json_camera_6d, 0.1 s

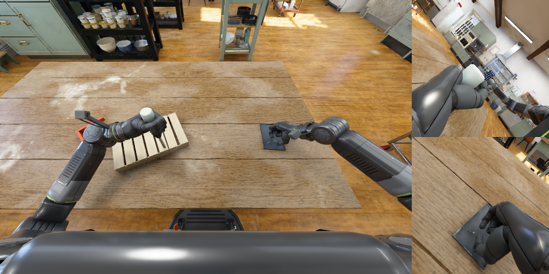R 308 14 630, -16 59 79, -26 -80 54, 2, tips 17 34 106, 18 60 108, 7 43 74, -10 40 66, -21 39 59. L -119 -24 399, 86 37 -35, -48 80 -34, 0, tips 35 -63 103, 20 -37 69, 5 -35 69, -9 -31 64, -22 -30 62. Base. Head 0 53. Camera 1325, 0 -53 -85
{"right": {"position": [0.308, 0.014, 0.630], "rotation": [-0.952, 0.122, -0.282, -0.263, -0.797, 0.543], "gripper": 0.002, "thumb": [0.017, 0.034, 0.106], "index": [0.018, 0.060, 0.108], "middle": [0.007, 0.043, 0.074], "ring": [-0.010, 0.040, 0.066], "little": [-0.021, 0.039, 0.059]}, "left": {"position": [-0.119, -0.024, 0.399], "rotation": [-0.151, -0.465, -0.872, -0.484, 0.804, -0.345], "gripper": 0.000, "thumb": [0.035, -0.063, 0.103], "index": [0.020, -0.037, 0.069], "middle": [0.005, -0.035, 0.069], "ring": [-0.009, -0.031, 0.064], "little": [-0.022, -0.030, 0.062]}, "base": [0.000, 0.000, 0.000], "head": [0.001, 0.931]}

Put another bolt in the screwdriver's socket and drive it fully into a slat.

{"right": {"position": [0.308, 0.014, 0.630], "rotation": [-0.952, 0.121, -0.281, -0.262, -0.797, 0.545], "gripper": 0.003, "thumb": [0.018, 0.034, 0.106], "index": [0.018, 0.060, 0.108], "middle": [0.007, 0.043, 0.073], "ring": [-0.010, 0.040, 0.066], "little": [-0.021, 0.039, 0.059]}, "left": {"position": [-0.118, -0.021, 0.404], "rotation": [-0.145, -0.462, -0.875, -0.485, 0.804, -0.344], "gripper": 0.000, "thumb": [0.034, -0.065, 0.102], "index": [0.020, -0.046, 0.056], "middle": [0.005, -0.047, 0.060], "ring": [-0.010, -0.043, 0.054], "little": [-0.022, -0.041, 0.047]}, "base": [0.000, 0.000, 0.000], "head": [0.001, 0.931]}
